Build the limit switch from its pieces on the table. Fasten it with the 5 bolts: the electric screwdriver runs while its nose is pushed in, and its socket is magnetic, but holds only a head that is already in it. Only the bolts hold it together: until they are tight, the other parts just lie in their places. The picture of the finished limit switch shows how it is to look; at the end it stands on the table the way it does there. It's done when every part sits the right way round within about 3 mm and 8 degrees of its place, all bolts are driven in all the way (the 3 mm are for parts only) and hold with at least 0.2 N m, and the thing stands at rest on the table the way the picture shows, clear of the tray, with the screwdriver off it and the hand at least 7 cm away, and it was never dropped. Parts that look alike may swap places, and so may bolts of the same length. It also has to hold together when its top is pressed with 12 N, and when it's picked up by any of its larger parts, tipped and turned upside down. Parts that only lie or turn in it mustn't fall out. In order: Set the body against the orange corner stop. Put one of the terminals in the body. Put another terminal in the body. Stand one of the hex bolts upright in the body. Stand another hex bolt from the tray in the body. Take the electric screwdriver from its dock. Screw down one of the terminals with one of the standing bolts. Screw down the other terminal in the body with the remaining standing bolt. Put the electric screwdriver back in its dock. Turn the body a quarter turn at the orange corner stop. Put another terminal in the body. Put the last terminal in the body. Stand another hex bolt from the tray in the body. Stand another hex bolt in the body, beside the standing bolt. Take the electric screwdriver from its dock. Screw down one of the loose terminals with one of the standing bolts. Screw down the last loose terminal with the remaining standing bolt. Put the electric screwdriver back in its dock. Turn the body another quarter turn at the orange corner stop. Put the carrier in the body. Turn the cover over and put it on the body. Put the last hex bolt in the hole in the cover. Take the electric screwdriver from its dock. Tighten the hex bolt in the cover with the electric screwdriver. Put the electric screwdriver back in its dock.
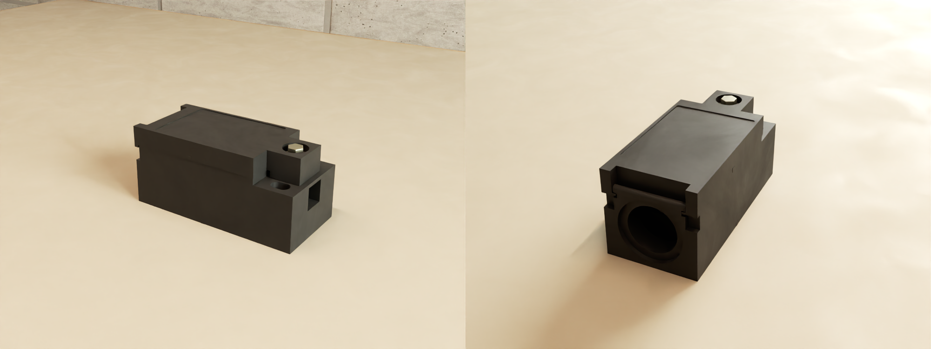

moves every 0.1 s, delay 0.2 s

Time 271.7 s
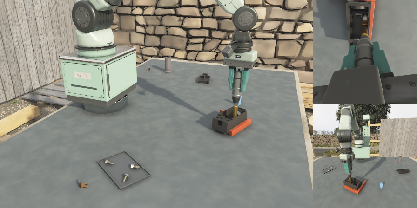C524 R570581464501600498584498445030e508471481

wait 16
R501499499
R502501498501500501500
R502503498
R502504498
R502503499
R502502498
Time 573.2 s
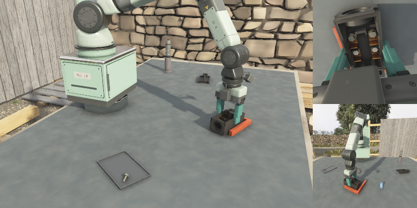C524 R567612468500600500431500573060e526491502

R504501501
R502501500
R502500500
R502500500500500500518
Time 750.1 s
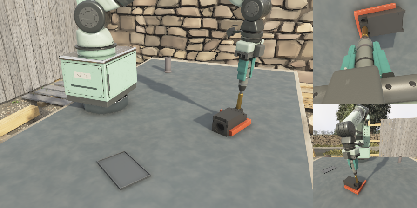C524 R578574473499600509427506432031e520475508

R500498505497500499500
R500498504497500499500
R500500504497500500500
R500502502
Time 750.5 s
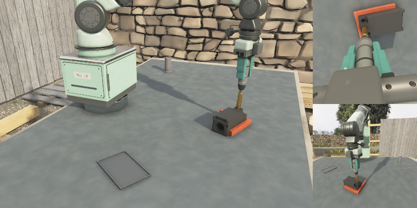C524 R578573475500600503427502432031e519474513

R500502500
hold
hold
R500502500
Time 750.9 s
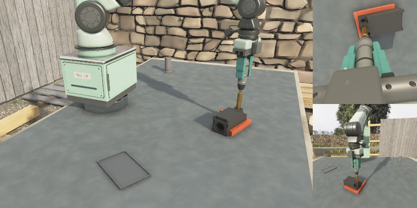C524 R578573476499600500427500432031e519474515

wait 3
R500505500
R500507500
R500507500
R500507500
R500507500
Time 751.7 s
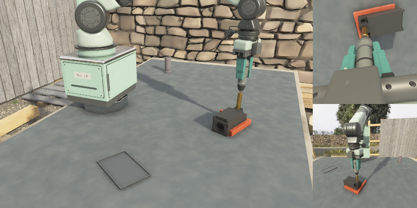C524 R578574476499600500427500432031e519474514

R500508500
R501509501
R501508502
hold
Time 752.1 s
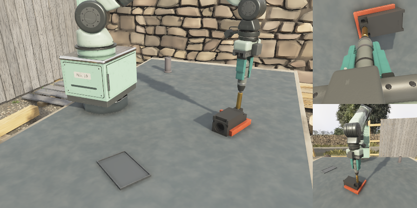C524 R578575476499600500427500432031e519475514

R501509502
hold
hold
hold
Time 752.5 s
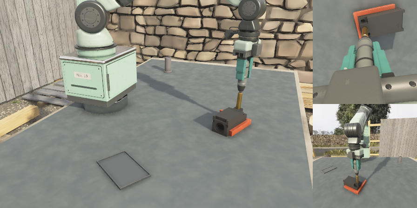C524 R578575477499600500427499432031e520475515

R500509501
hold
hold
hold
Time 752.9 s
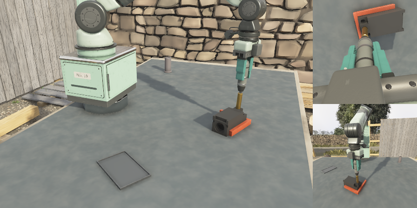C524 R578575477499600500427499432031e520475515

hold
R501509501
hold
hold
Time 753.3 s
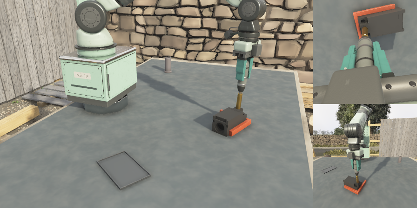C524 R578575477499600500427499432031e520475515

hold
hold
R500509501
hold
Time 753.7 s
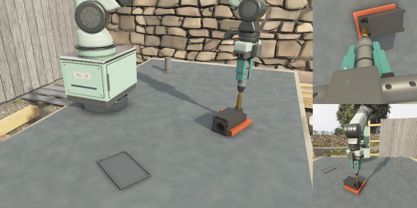C524 R578576476498600500427499432031e520476515

hold
R501509501
hold
hold
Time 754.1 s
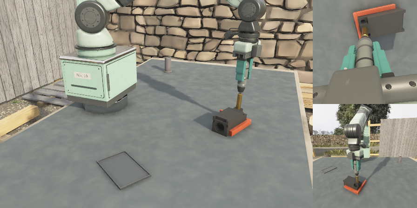C524 R578576476499600500427499432031e520475514

hold
R500509502
R500509501
hold
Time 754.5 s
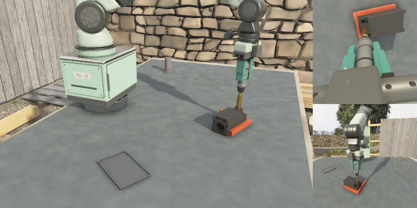C524 R578576477499600500427499432030e520476514

hold
hold
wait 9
Re491491464
hold
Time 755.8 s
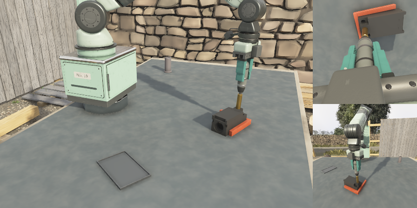C524 R578576477499600500427499432031e520476514

R500510500
hold
R500510501
hold
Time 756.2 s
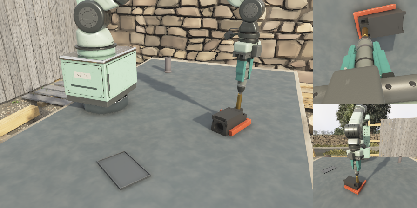C524 R578576477499600500427499432031e517473506

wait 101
R500509501
R500507502
R501504503500500498500
R501500503
R501497502
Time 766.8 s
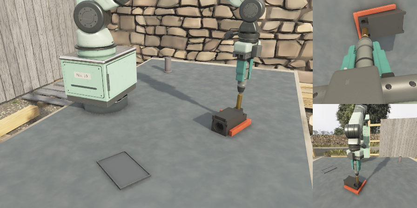C524 R578576477499600500427499432031e517473506

R501498502
hold
hold
hold
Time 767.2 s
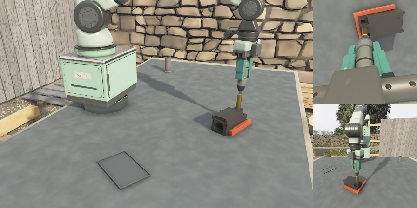C524 R578575477499600499427499432031e517472507

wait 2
R501500501
hold
R501498501
R501496501
R501494501
R501493501
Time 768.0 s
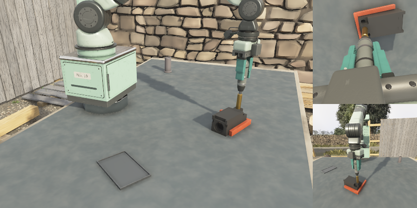C524 R578575477499600499427499432031e517472507

R500494500
R498494498
R498496498
hold
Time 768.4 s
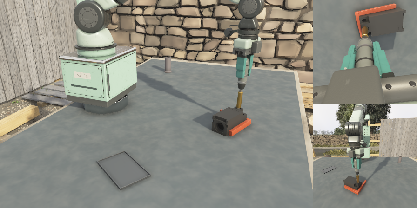C524 R578573477501600500427500432031e516470506

hold
hold
hold
R500499500
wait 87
R500497500
R500492501
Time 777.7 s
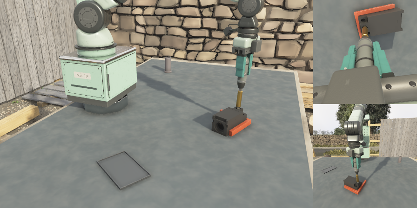C524 R578572477500600500427500432031e515470506

R498487506
R494486517
R490486530
R486487541
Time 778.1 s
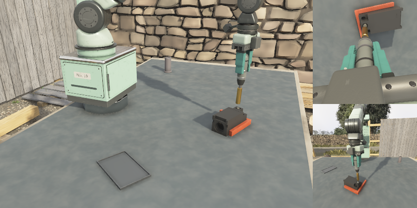C524 R577569478501600500427500432031e514468507

R484489546
R483490548
R483491549
R482492550
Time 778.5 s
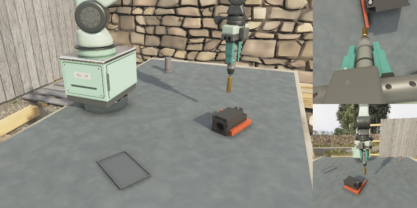C524 R571564496501600499427500432031e508460516

R483494548
R484493549
R484493550
R483494548
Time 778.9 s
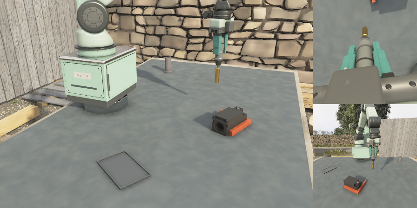C524 R564561517501600499427500432031e500454526

R483494549
R483495548
R483496549
R483496548
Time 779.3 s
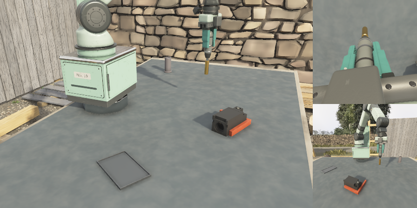C524 R557558539501600500427500432031e493450535

R483496549
R484496549
R484496550
R484497548
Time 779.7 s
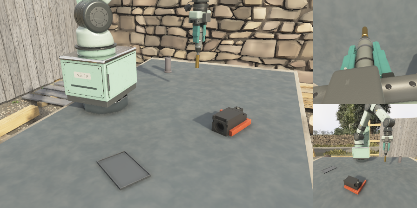C524 R549557560500600499427500432031e487449543

R483498550
R482498550
R483498549
R484498548
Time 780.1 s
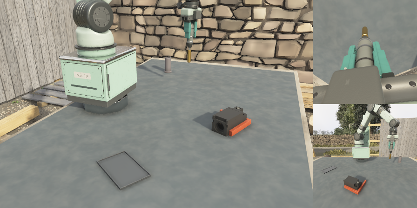C524 R542556581501600499427500432031e483450552

R484498548e490509524
R483499549
R484500548
R484500549
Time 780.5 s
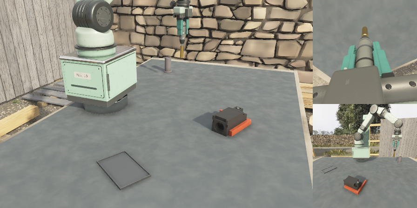C524 R535555603501600499427500432031e479453561

R484500549500500499500
R484502548
R484503549
R484505548
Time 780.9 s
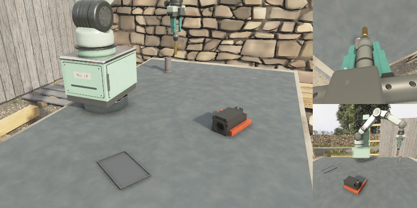C524 R528556624501600499427500432031e476459572

R485507544
R488510536
R493512525
R497512511
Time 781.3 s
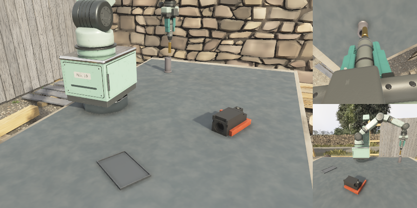C524 R522559644501600499427500432031e475469583

R499511503
hold
hold
hold
